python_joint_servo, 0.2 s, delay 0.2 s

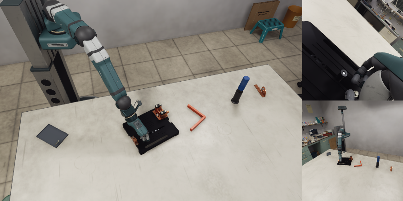R joints 51 82 58 0 6, 534 -550 20, 9 -1 -100, 56 -82 6, 7, tips 17 31 106, 18 63 108, 7 44 74. Torso joints 736. Base. Camera 555 -1153 1047, 2 65 -76, 100 -3 0
arm.servo_j([0.885, 1.436, 1.005, -0.001, 0.108])
arm.gripper.move(0.007)
arm.move_thumb(0.017, 0.031, 0.106)
arm.move_index(0.018, 0.063, 0.108)
arm.move_middle(0.007, 0.044, 0.074)
torso.move(0.736)
base.move(0.000, 0.000, 0.000)

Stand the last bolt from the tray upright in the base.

arm.servo_j([0.885, 1.404, 1.035, 0.002, 0.108])
arm.move_thumb(0.018, 0.031, 0.106)
